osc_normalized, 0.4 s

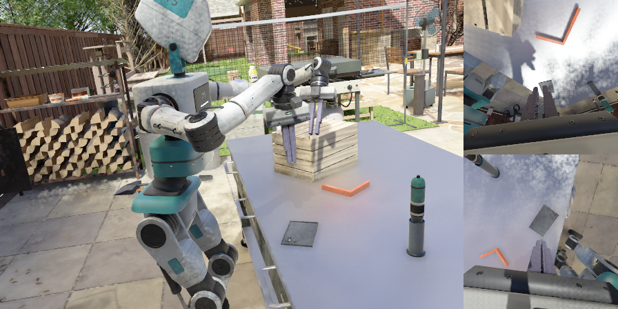R 462 -214 1004, 4 8 -100, -95 -31 -6, 2. L 531 64 1015, -14 -51 -85, 97 -26 0, 12. Base. Camera 546 -1351 1380, -22 93 -29, 97 20 -11

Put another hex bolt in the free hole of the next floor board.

[0.057, 0.225, -0.040, 0.283, -0.222, 0.647, 1.00, 0.001, -0.004, 0.000, 0.000, 0.000, 0.000, 0.81, 0.000, 0.000, 0.000]
